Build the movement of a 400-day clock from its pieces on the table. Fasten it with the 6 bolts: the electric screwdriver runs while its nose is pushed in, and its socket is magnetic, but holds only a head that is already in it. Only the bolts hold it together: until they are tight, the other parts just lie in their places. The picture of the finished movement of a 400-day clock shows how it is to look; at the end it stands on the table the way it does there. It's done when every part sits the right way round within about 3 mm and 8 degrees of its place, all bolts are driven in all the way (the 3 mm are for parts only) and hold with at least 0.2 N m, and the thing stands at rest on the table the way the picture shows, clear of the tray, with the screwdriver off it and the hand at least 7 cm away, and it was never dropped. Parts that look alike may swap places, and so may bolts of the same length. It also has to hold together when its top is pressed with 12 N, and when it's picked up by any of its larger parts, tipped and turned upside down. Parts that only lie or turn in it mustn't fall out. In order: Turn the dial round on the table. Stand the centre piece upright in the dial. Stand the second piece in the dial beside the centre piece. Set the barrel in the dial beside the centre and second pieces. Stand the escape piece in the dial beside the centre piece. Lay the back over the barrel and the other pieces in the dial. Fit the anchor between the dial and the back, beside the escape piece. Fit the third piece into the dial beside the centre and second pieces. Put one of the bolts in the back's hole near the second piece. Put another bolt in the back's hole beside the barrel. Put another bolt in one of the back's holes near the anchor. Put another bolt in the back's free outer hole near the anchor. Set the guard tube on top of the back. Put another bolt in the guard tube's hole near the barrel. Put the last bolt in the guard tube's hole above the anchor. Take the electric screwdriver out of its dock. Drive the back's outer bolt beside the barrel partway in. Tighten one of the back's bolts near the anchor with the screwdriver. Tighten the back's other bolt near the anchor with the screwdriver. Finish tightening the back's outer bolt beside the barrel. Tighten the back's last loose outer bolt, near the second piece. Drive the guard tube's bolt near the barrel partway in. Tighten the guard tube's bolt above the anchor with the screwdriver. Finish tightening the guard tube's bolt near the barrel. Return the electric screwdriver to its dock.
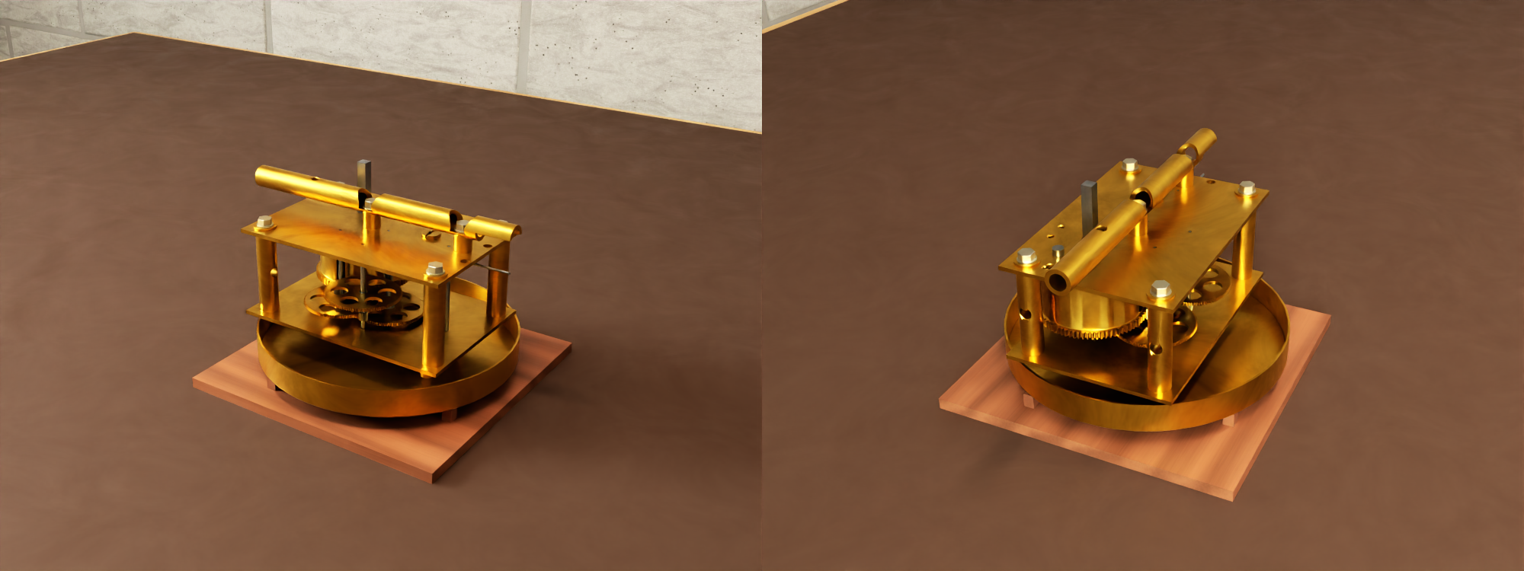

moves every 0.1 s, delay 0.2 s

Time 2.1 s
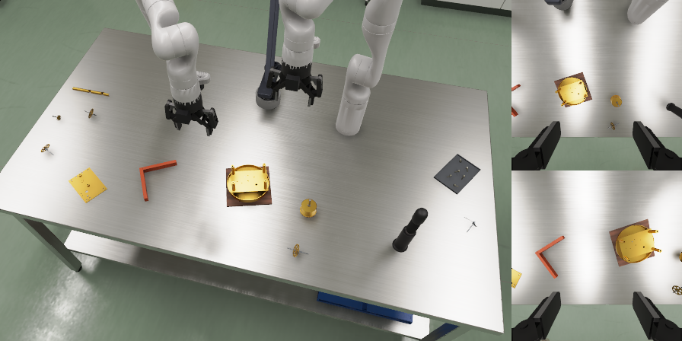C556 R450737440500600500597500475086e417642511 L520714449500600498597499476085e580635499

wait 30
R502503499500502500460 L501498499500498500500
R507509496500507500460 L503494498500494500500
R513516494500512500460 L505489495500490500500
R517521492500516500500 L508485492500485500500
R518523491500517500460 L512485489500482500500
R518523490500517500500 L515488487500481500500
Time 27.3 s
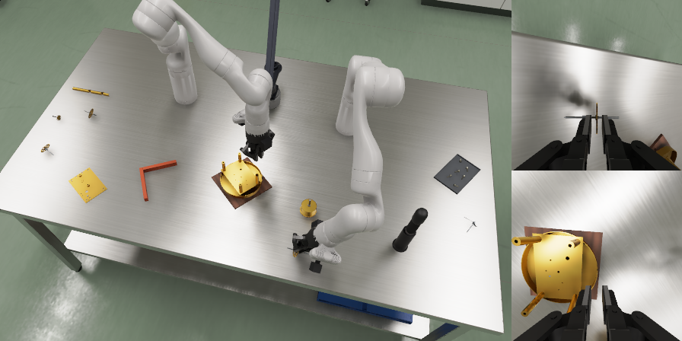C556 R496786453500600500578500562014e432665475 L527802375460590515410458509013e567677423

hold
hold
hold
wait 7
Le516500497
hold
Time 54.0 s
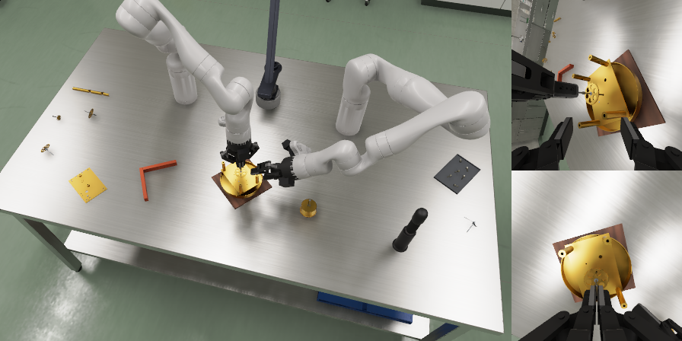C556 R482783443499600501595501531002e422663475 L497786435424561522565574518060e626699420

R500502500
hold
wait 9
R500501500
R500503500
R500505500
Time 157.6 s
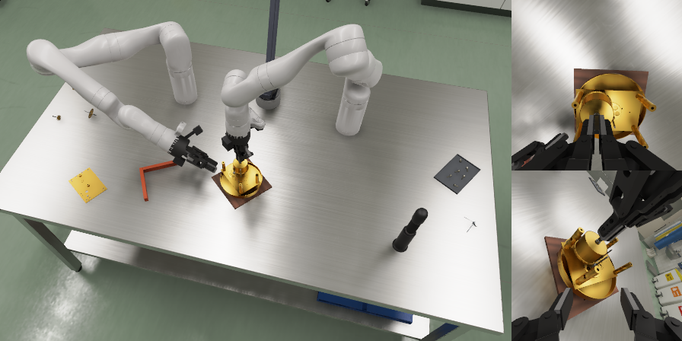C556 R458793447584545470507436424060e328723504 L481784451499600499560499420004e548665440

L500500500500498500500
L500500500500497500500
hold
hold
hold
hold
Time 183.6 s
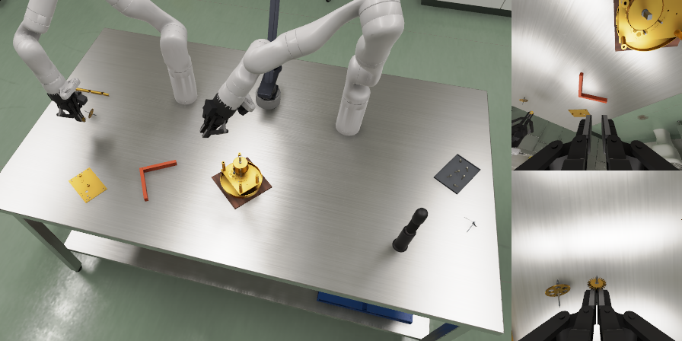C556 R331794502516599497467503406002e356658546 L454755454445583488542515411013e566651453

R544491479500494493500
R547490478500494493500
R546489478500494493500
R545490478500494493500
R545490478500494494500
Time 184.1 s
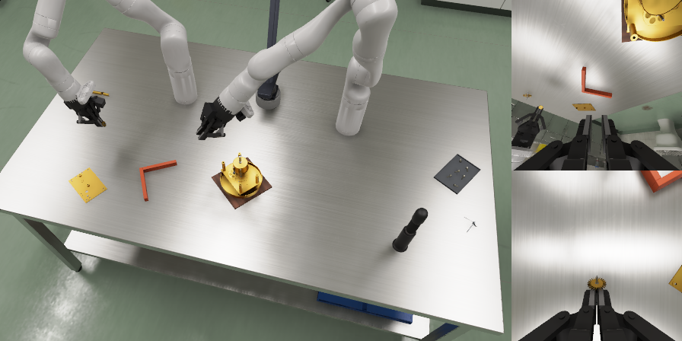C556 R354789492526596500478506403002e361655540 L452758455438578488539516409013e563648459

R545490478499494494500
R545490478499494493500
R543491479499494493500
R541491480500494493500
R541491480499495494500
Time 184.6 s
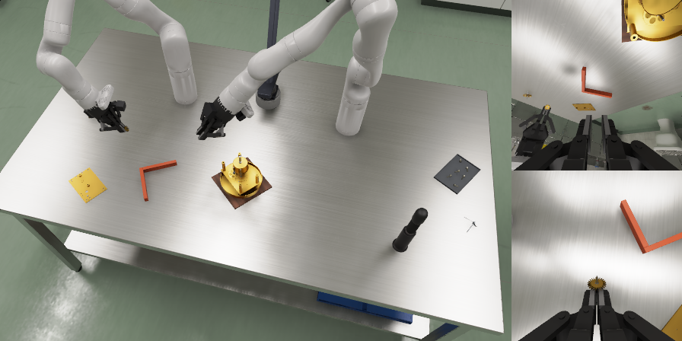C556 R378784480537593503490508401002e364654533 L452758455438578488539516409013e563648459

R543490478499495493500
R546490477499494493500
R546490477498494493500
R547490478498494493500
R545490478498495493500
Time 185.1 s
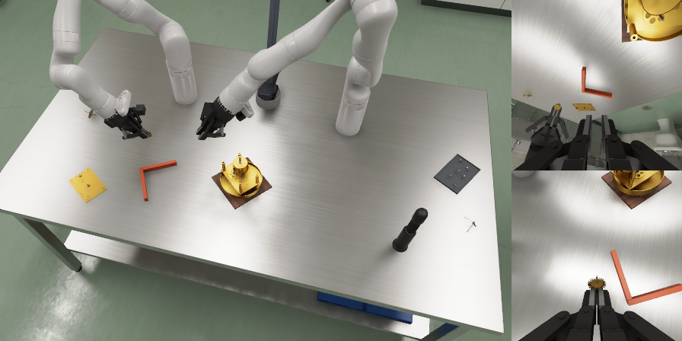C556 R400779469546588507501507400002e364656524 L452758455438578488539516409013e563648459

R544490478498495493500
R541491480498495493500
R539491481498495493500
R538491481498496494500
R533492483499497495500
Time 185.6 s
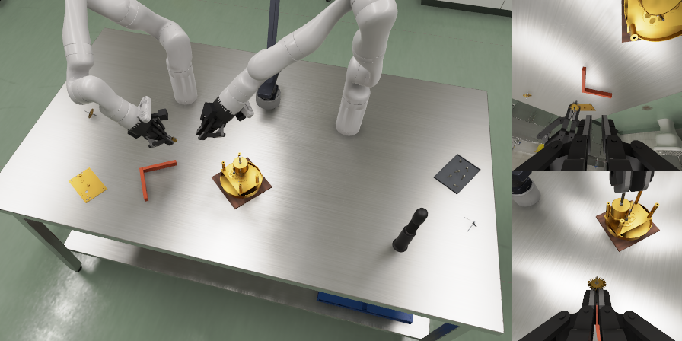C556 R424774458556582510512504401002e365659512 L452758455438578488539516409013e563648459

R523494488499498496500
R512497494499499497500
R505498498
hold
R500500500
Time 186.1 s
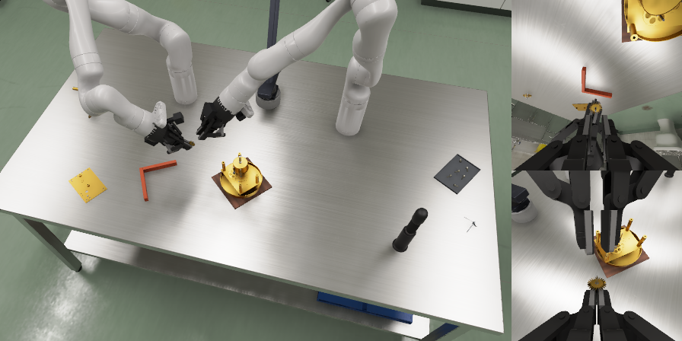C556 R439770451562578512518501402002e366663504 L452758455438578488539516409013e563648459

hold
hold
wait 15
L499501500
L497503499499501499500
L494507499499501498500
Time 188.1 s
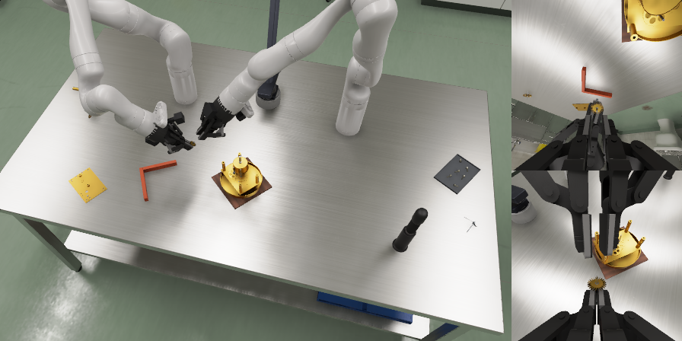C556 R439770451562578511518500402002e366663504 L452758455438578488539516409013e563648459

L491510498498502498500
L491511498498502498500
L492508498
L494507500
L495507499
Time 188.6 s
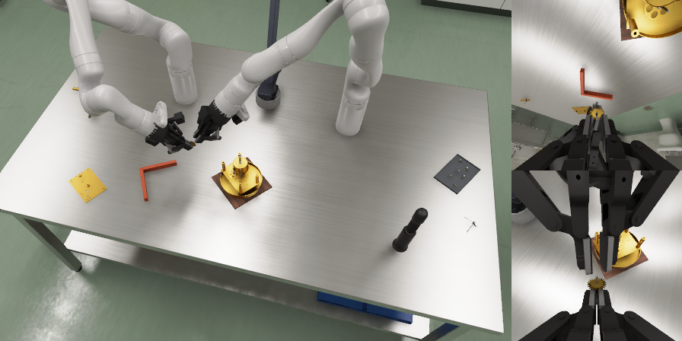C556 R439770451562578511518500402002e366663504 L448762454440579487537513408013e558650457

L496505499
L498504499
L499501500500500500487
hold
hold
